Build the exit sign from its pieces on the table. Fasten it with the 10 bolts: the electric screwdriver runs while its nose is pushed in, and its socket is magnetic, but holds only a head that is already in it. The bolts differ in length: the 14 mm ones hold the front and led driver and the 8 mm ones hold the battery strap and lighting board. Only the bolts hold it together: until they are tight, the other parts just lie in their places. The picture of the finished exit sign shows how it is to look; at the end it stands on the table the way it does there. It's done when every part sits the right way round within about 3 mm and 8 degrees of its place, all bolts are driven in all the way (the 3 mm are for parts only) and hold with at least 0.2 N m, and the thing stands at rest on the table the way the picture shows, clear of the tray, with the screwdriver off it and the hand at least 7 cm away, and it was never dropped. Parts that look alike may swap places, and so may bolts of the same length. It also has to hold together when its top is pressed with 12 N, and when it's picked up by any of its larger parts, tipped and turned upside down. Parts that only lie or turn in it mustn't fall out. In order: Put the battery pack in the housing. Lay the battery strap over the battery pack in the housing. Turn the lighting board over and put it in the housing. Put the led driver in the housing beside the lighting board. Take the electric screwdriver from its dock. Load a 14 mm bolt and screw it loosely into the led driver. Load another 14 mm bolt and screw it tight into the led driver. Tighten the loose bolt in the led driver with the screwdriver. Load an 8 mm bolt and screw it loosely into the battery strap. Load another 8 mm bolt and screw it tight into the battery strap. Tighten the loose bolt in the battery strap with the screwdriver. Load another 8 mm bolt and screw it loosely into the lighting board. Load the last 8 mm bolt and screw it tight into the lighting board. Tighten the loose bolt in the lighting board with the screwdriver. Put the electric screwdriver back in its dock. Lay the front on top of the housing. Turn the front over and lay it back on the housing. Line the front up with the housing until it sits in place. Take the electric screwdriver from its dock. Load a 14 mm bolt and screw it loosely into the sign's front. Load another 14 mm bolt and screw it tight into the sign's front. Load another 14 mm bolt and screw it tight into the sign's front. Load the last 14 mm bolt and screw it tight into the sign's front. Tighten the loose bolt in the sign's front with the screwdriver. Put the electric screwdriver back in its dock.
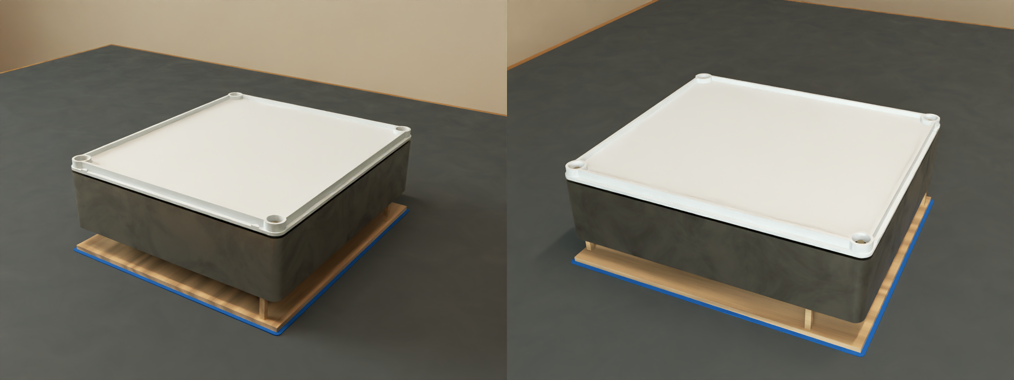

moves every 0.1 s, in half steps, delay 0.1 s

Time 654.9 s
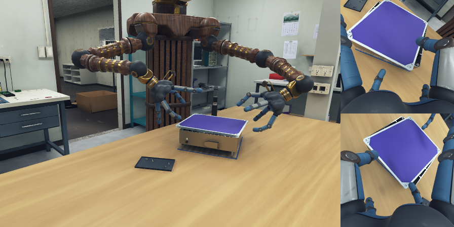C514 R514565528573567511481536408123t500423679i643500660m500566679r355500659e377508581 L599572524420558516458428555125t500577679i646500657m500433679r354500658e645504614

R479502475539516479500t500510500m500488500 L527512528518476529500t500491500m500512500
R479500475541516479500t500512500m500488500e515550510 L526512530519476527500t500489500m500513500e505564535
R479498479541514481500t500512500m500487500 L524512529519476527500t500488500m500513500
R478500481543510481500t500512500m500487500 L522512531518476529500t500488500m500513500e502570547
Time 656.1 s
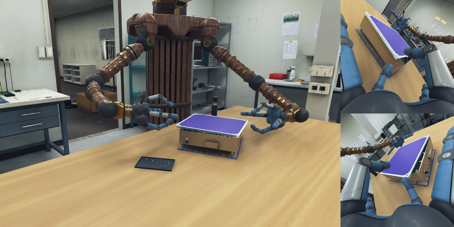C514 R501567512596509527495599487047t500463677i642500661m500529675r357500660e392543588 L612580539403503477496400502046t500537677i644500659m500471676r356500659e650546651

R504558499515502494500t500493505i505500496m500517508r497500497 L496504503501498504500
R514556502i506500495r491500493 L496502503
R516540504i509500493
R513520506
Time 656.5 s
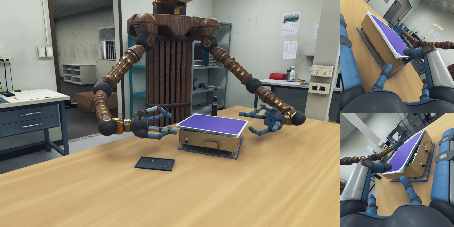C514 R501579511596500526500600500046t500465678i639500664m500530677r365500666e402552589 L611582540403500474500400500055t500538679i646500657m500463678r354500658e648550653

R505506505i505500496r495500496
Ri504500496r495500496
Rm500501500
Ri503500497
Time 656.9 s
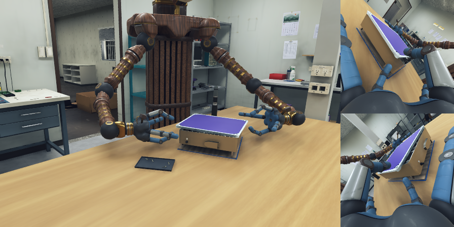C514 R503582512596500526500600499055t500462679i644500659m500537679r357500660e403554589 L611582540403500474500400500055t500538679i646500657m500463679r354500658e648550653

hold
hold
Ri504500496
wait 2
Ri503500498
hold
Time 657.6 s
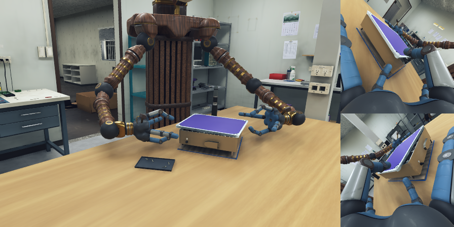C514 R503582512597500526500600499056t500462679i643500660m500538679r354500658e403553589 L611582540403500474500400500055t500538679i646500657m500463679r354500658e648550653

hold
hold
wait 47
R502498502
R504498503 L496498501
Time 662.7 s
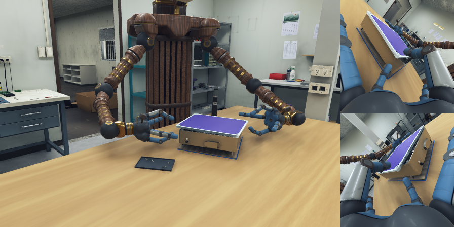C514 R503582512597500526500600499056t500462679i646500657m500538679r354500658e403553589 L611582540403500474500400500055t500538679i646500657m500463679r354500658e648550653

R510498503500502500500 L490496501
R520498505 L482496500500498498500
R525498507 L476496499
R525498509500502502500 L476496497
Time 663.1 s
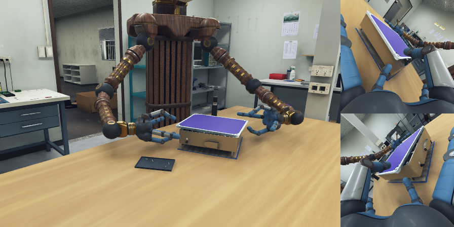C514 R506582512597500526500600499056t500462679i646500657m500538679r354500658e404554590 L608582539404501474499400500055t500538679i646500657m500463679r354500658e648551654

R521498509 L478498495
R515498506500500500500 L482500498
R508500503 L488500500
hold
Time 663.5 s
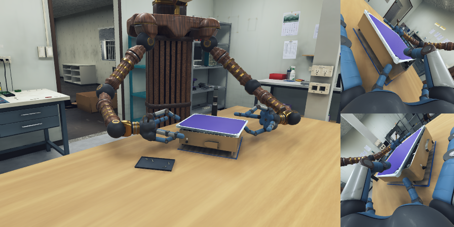C514 R510582513597501525499600499056t500462679i646500657m500538679r354500658e405555590 L603582538404501474499400499055t500538679i646500657m500463679r354500658e646552654

R501498504
Rt500501500m500499500
R500498502t500505500m500494500 Lt500495500m500504500
Rt500505500
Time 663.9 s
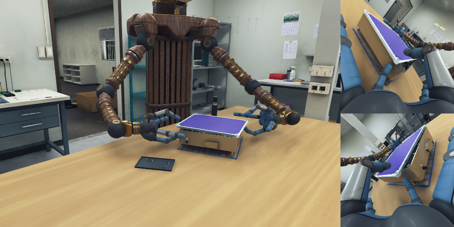C514 R510582513597501525499600499055t500463679i646500657m500537679r354500658e405556590 L603582538404501474499400499055t500538679i646500657m500463679r354500658e646552654

Rt500505500m500494500 Lt500495500m500504500
Rt500505500m500494500 Lt500495500m500504500
Rt500505500m500494500 Lt500495500m500504500
Rt500505500m500494500 Lt500495500m500504500
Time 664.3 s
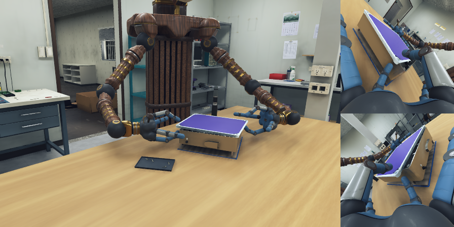C514 R510582513597501525499600499040t500470679i646500657m500530679r354500658e405556590 L603582538404501474499400499043t500531679i646500657m500468679r354500658e646552654

Rt500505500m500494500 Lt500495500m500505500
Rt500505500m500494500 Lt500495500m500505500
Rt500505500m500494499 Lt500495500m500505500
Rt500505500m500493499 Lt500495500m500505500
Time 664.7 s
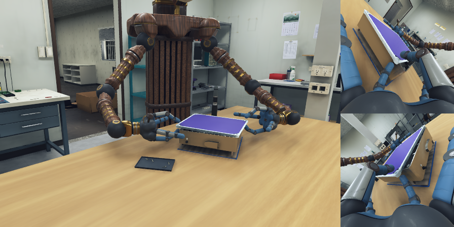C514 R510582513597501525499600499027t500476679i646500657m500523680r354500658e405556590 L603582538404501474499400499032t500524679i646500657m500473679r354500658e646552654

Rt500505500m500494500 Lt500495500m500505500
Rt500505500m500495500 Lt500495500m500505500
Rt500506500m500494500 Lt500495500m500505500
Rt500506500m500494500 Lt500495500m500505500
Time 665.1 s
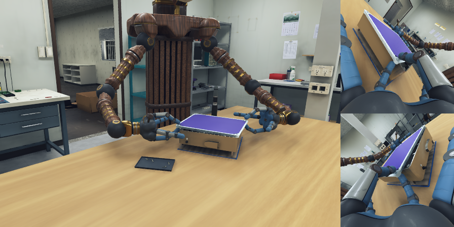C514 R510582513597501525499600499014t500482679i646500657m500516679r354500658e405556590 L603582538404501474499400499020t500518679i646500657m500479679r354500658e646552654

Rt500506500m500494500 Lt500495500m500505500
Rt500500499m500494499 Lt500495500m500506500
Rt500507496i499500501m500491495r501500501 Lm500506500
Rt500516490i494500505m500478485r505500504 Lt500500499m500506499
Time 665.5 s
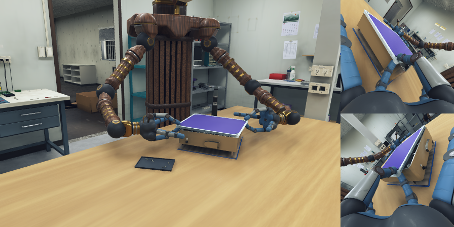C514 R510582513597501525499600499007t500485680i646500657m500512680r354500658e405556590 L603582538404501474499400500009t500513680i646500657m500485679r354500658e646552654

Rt500525484i492500506m500467475r507500506 Lt500497499m500502499
Rt500526483i492500506m500466473r508500506 Lt500488493i496500504m500515490r504500503
Ri492500506m500467474r508500506 Lt500478487i493500506m500527481r507500506
Ri492500506r508500506 Lt500474482i493500506m500534474r508500506
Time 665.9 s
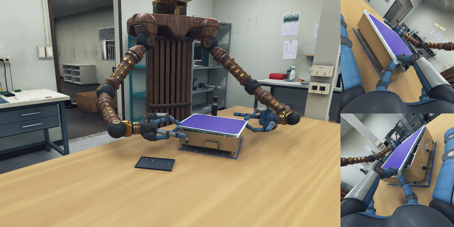C514 R510582513597501525499600499002t500488679i638500664m500510678r362500664e405556590 L603582538404501474499400500005t500512679i645500659m500487678r356500659e646552654

Rt500524484i492500505r508500505 Li492500506r508500506
Ri492500505r508500505 Li492500506r508500506
Ri492500505r508500505 Li492500506m500532476r508500505
Ri492500505r508500505 Li492500505r508500505
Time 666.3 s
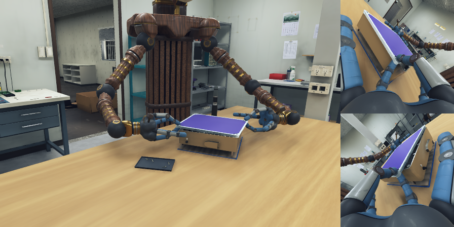C514 R510582513597501525499600499002t500488679i628500670m500509678r371500670e405556590 L603582538404501474499400500003t500510678i635500666m500488678r366500667e646552654

Ri491500505r509500505 Li492500505r508500505
Ri492500504 Li492500505r508500505
Ri494500503r505500502 Li492500505r509500505
Rr504500502 Li493500504r509500504
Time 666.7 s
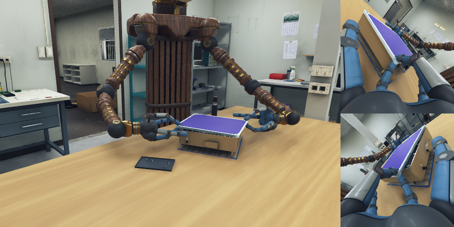C514 R510582513597501525499600499002t500488679i618500676m500509678r381500676e405556590 L603582538404501474499400500003t500510678i626500673m500488678r376500673e646552654

R498496502i498500501 L502498502i496500502r507500503
R498494502r502500501 L502496502
R498490502 L502492500i498500501
R498484502498500500500m501468475 L500486502498500500500
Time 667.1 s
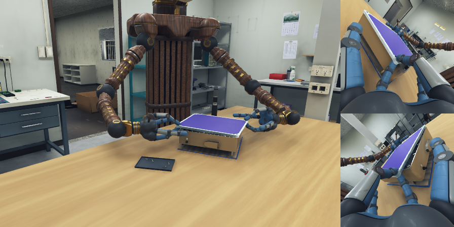C514 R510582513597501525499600499001t500489678i616500677m500509678r384500677e405556590 L603581538404501474499400499002t500510678i620500676m500488678r384500676e646552654

R500476502494500497500 L499474504494500499500t500477484
R499464504488500496500t500523484e493490495 L501462504488500496500i499500500
R499454504480500495500m500468476 L502454502480500495500
R499446504475500493500 L500446500474500495500i499500500
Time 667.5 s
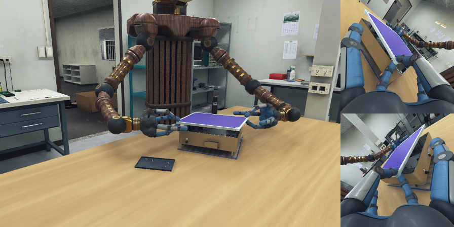C514 R510576513597501525500600493001t500489678i616500677m500509678r384500677e403555591 L603576538404501474497400506002t500510678i618500676m500488678r384500676e647552656

R497442504471500490500 L500442500469500492500i497500501
R497440504467500490500 L502440502467500492500e512490504
R497440504465500489500 L502440502467500492500
R500442502465500491500e497492494 L504438503465500491500
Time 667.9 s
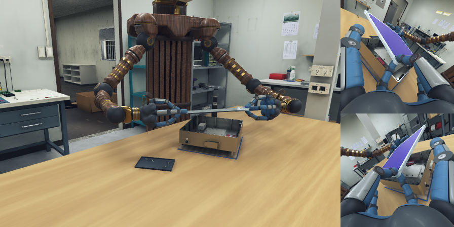C514 R510564514597501525507595469001t500489678i616500677m500509678r384500677e401554592 L603563537404501473491405529002t500510678i616500677m500488678r384500676e649551658

R498442500465500489500 L504440503465500491500
R498442500467498490500 L504440503465500493500
R498444500467500490500 L503444504465500493500
R498446502465500489500m501468476e499494492 L503448506465500491500m501533476e506494501
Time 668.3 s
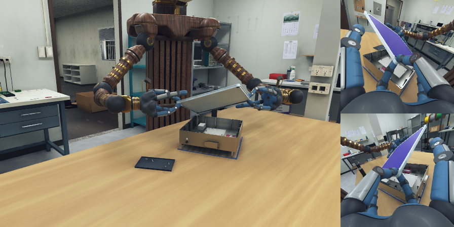C514 R510552513597501525513583446001t500489678i616500677m499509678r384500677e400553592 L603551537404501473485417553002t500510678i615500677m499488678r384500676e651550659

R497450504465500489500 L503452506465500491500
R498450502465500489500 L503454506465500491500
R498454502465500491500 L503458504465500493500
R499460504465500491500 L503462504467500494500
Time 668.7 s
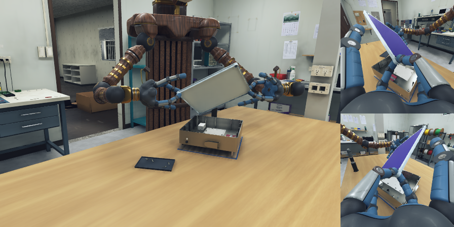C514 R510541513597500525519564426001t500489678i616500677m499509678r384500677e400553592 L603540538404501473479436574002t500510678i615500677m500488678r384500676e651549659

R499466504467500490500m502468476e507498493 L501466504467498492500e501496494
R497468504467500490500 L499468504465500491500
R497472504465500489500 L499470504465500491500
R498476502465498489500 L500476502465500491500m502533475
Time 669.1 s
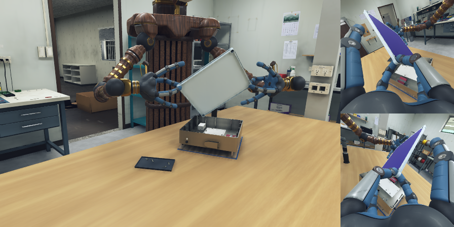C514 R510534514597500524522541412001t500489678i616500677m500509678r384500677e401553591 L603533538404500473475459588002t500510678i615500677m500488678r384500676e651549659

R498478502467498490500 L502480502465500491500
R498482502467500492500 L501484504467500494500e497500492
R497486504465500491500 L503488504467500494500
R499490504465500489500m501469476e511502495 L503492504465500491500
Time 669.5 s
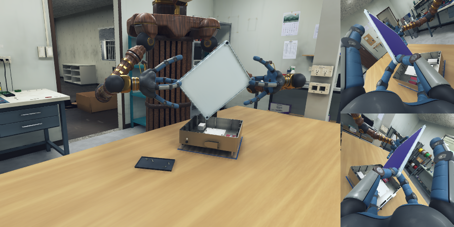C514 R510530514597500525525515404001t500489678i616500677m500509678r384500677e403555590 L603530538404499473474485595002t500510678i615500677m500488678r384500676e650550658

R498496502465500489500 L504498503465500491500
R498500502467500492500 L502502502465498491500
R498504502467500492500 L502506502467498492500
R497508504465500491500 L500508502467500492500
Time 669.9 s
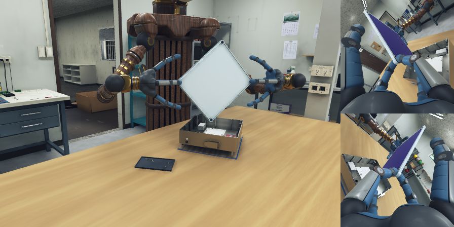C514 R510530514597499525525487404000t500489678i616500677m500509678r384500677e406556591 L603530538404499473473513595002t500510678i615500677m500488678r384500676e648552657

R499512504465500491500 L500512502465500491500
R500516502467500492500e512508498 L499516504465500491500e491508495
R502520502467498490500m502469477 L499520504467500492500
R501524504465498489500 L502526502467500492500
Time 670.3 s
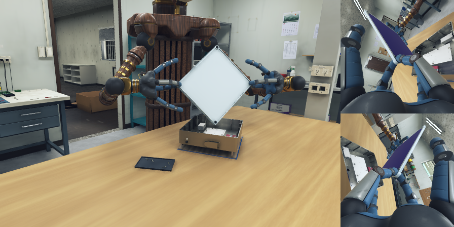C514 R510533514597499525523460411000t500489678i616500677m500508677r384500677e409559592 L603533538404499474475539588002t500510678i615500677m500488678r384500676e645554656

R500530502467500492500 L502530502465500491500m501532476
R498534502467500494500 L500532502465500491500
R497538504467500492500t499524484e514508502 L500534502467500492500e489506494
R497540504465500491500 L498536502467500490500
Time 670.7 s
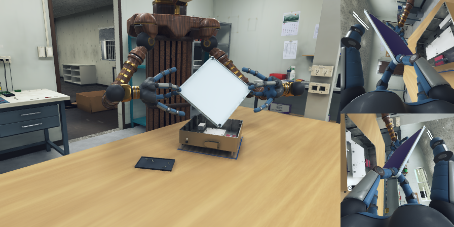C514 R510541514597499526519437425000t500488678i616500677m500508677r384500677e413563594 L603541538403498474479563575002t500510678i615500677m500488678r384500676e641558656

R497542504465500491500 L498540502467500490500
R499544504467500492500t499524483 L500544502467500492500
R501546504467500494500t499524483m501470477 L502546502465498491500
R500550502467500494500t499524483 L502548502465498491500
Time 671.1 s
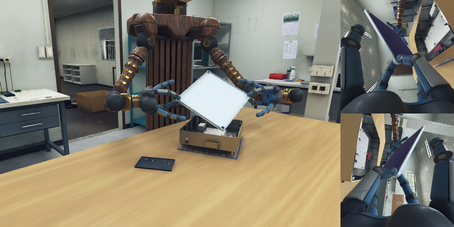C514 R510551514596498526514418445000t500488678i616500677m500508677r384500677e417567596 L603551538403498474484582555002t500510678i615500677m500488678r384500676e638560655

R498550500465498491500t499524483e513504496 L500550502467500492500e491502489
R498552500465498491500t499524483 L500554498467500490500
R500554502467500492500t499524483m501470478 L502556498465500489500
R498556502467500492500t499524483 L502556502465500491500
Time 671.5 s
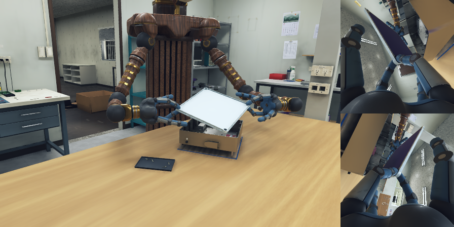C514 R510563514596498527507405468000t500488678i616500677m500508677r384500677e421569597 L603563537403499475490594532002t500510678i615500677m501488678r384500676e635562654

R498556502467500494500t499524483 L501554504467500492500
R501554504469500494500t499524483e508502497 L503552504471498492500
R501546504474500495500t499524483 L505546505475498493500
R500538502480500495500 L503536504481500493500
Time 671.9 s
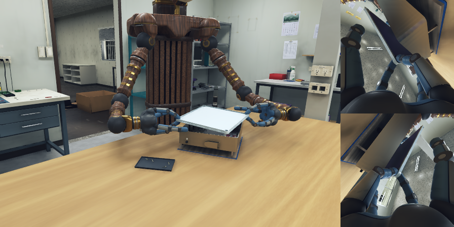C514 R510576514596499527501400492000t500488678i616500677m501508677r384500677e424571598 L603576538403498475496600507002t500510678i615500677m501488678r384500676e632563652

R500526502488500498500 L501524504488500496500
R498512502494500501500 L499514504
R498502502 L499506504
R498498502500500500500 Lm499532476
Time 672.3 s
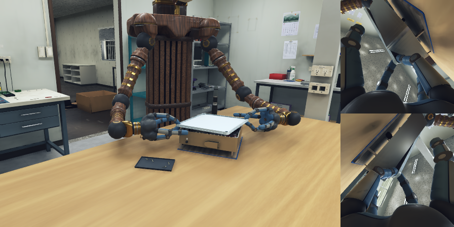C514 R510581514596499528499400501000t500488678i616500677m501508677r384500677e426571598 L603581538403498475498600500002t500510678i615500677m501488678r384500676e630564651

hold
hold
L501496504
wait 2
Rm500471478
hold
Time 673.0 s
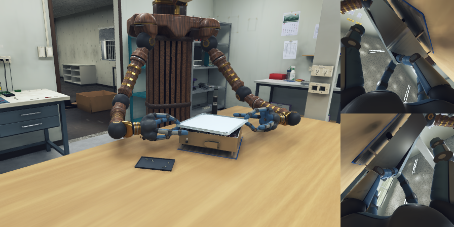C514 R510581514596499528499400500000t500488678i616500677m501508677r384500677e426571598 L603581538403499475499600500002t500510678i615500677m501488678r384500676e630564651

hold
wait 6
Lm499532476
hold
Rt500525483
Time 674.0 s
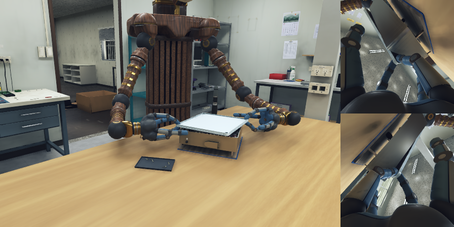C514 R510581514596499528499400500000t500489678i616500677m500508677r384500677e426571598 L603581538403499475499600500002t500510678i615500677m501488678r384500676e630564651

hold
hold
hold
hold
hold
hold
hold
hold
Rt500525482
hold
Rm501471479
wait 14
L502498502
R500498502502500502500 L502500502
R500498502504500503500m501472479 L501502504502500502500e507490493
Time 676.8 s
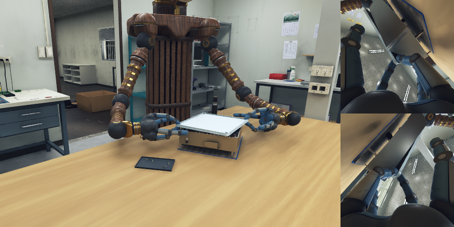C514 R510581514596499528499400500000t500489678i616500677m500508677r384500677e426571598 L603581538403499475499600500002t500510678i615500677m501488678r384500676e630564651

R500498502504500503500 L501504504504500503500m498532477
L501506504504500503500
R500498502502500502500 L501506504
R498500500 L502504502502500502500
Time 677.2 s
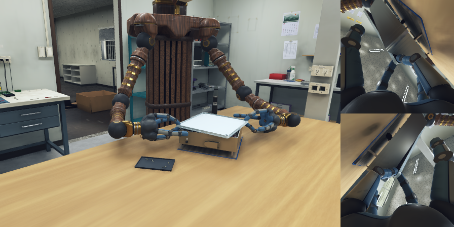C514 R511582514596500527501400498000t500489678i616500677m500508677r384500677e426571598 L603583538403498475497600502002t500510678i615500677m500489678r384500676e631563650

R498502500 L500502502
L502500502
R498498502 L501500504m498532476
hold
R498498502
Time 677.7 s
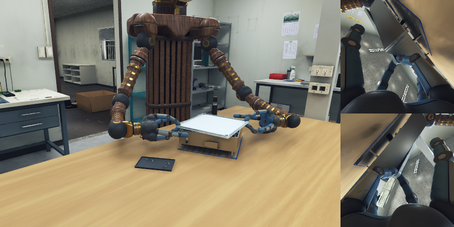C514 R511582514596501528502400497000t500489678i616500677m501508677r384500677e426571597 L603584538403497475497600503002t500510678i615500677m500488678r384500676e631563650

Rm500472480
hold
R498498502t500522485m500476483 Lt500480487m498528480
Rt500510495m500489494 Lt500491495m499513493
Rt500499500m500501500 Lt500501500m500499500
Rt500499500 Lt500501500
Rt500499499m500501499 L502500502t500502499m500499499
Rt500499499m500501499 Lt500502499m500499499
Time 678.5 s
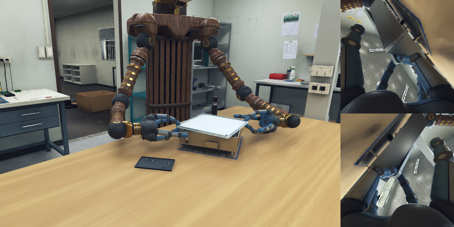C514 R510583514596501527502400497005t500486679i616500677m501511678r384500677e426571597 L603584538403497475497600503007t500512679i615500677m500485679r384500676e631563650

Rt500496499i502500499m500504499r498500499 Lt500505500i502500499m500497499r498500499
Rt500489500i516500492m500512500r484500491 Lt500511501i515500492m500490499r486500493
Rt500484500i520500489m499520500r480500488 Lt500515501i520500489m499483499r479500488
Rt500486501i522500486m499518501r480500488 Lt500514501i520500488m499483500r483500490
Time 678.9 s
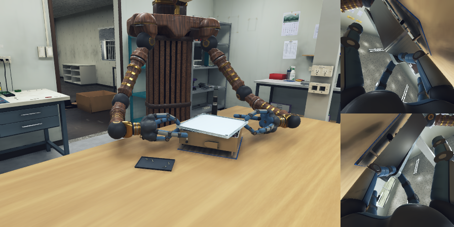C514 R510583514596501527502400497020t500479678i625500673m501518677r376500673e426571597 L604584538403497475496600503021t500520678i623500673m501479678r376500673e631563650

Rt500493500i515500489m500511501r486500490 Lt500509500i515500489m500491501r485500489
Rm500504501r489500492 Li511500491m500498501r489500492
Ri505500495 Li508500494r492500493
Ri504500496r495500496 Lr496500496
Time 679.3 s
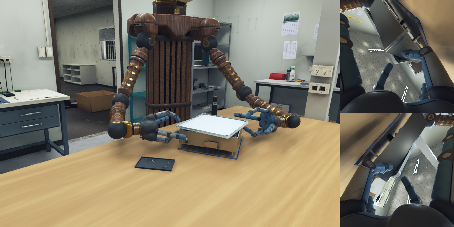C514 R510583514596501527502400497044t500469678i642500661m500532678r357500660e425571597 L604584538403497475496600503045t500531679i642500660m500467679r357500660e631563650

Ri505500496
Ri503500497 Lr498500499
Ri504500496
Ri502500498
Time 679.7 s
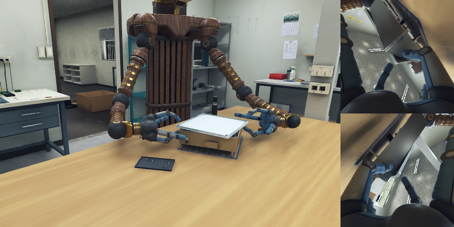C514 R510583514596501528502400497044t500469678i644500659m500532679r354500657e426571597 L604584538403497475496600503044t500531679i646500658m500468679r353500657e631563650

hold
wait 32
Rt500498500m500501500 Lt500502500m500499500
R496498501t500494500m500506500 L503498504t500506500m500494500
R492498501 L509498505
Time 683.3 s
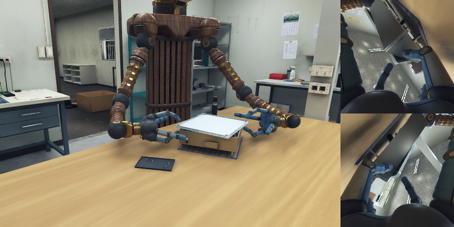C514 R510583514596501528502400497045t500468678i646500657m500533679r354500658e426571597 L604584538403497475496600503046t500533679i646500658m500468679r354500658e631563650

R484494498 L519496507
R474492495 L527492508
R471484494 L531480510
R474472495e483488492 L529464510
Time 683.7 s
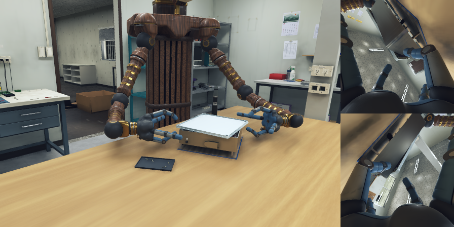C514 R506582512596501527502400497056t500463678i646500657m500538679r354500658e424570596 L608583539403497475496600503056t500537679i646500658m500462679r354500658e632562649

R482468498 L521458509
R488470500 L509462507
R496478501 L499474504
L498488502
